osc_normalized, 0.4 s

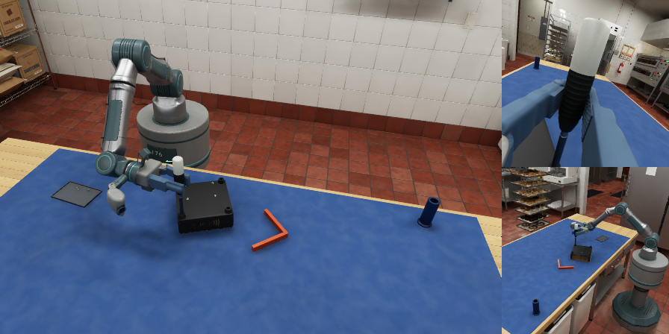R 682 334 209, 16 99 -1, 99 -16 0, 26. Base. Camera 1429 695 884, -79 -17 -59, -23 97 3

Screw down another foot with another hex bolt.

[0.002, -0.005, -0.008, 0.000, 0.000, 0.000, 1.00, 0.000, 0.000, 0.000]
